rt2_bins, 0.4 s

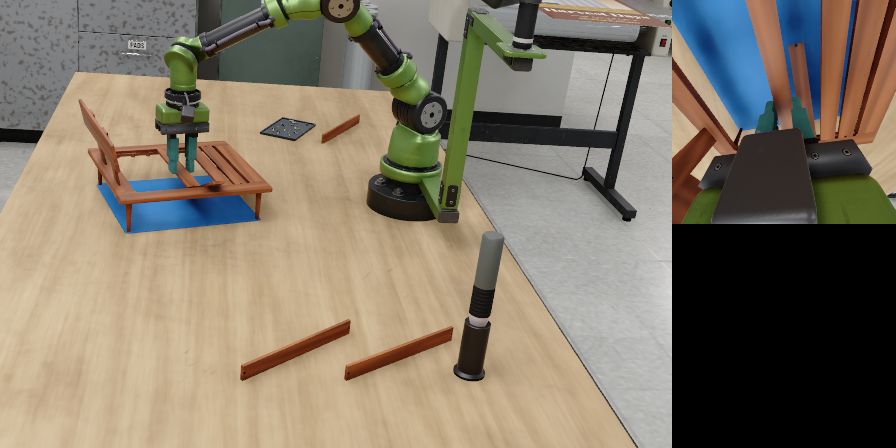R 475 58 88, -1 2 -100, -95 -32 0, 23. Camera 432 1802 748, -14 -90 -40, -99 11 10

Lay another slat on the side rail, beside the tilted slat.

0 128 128 128 127 127 129 151
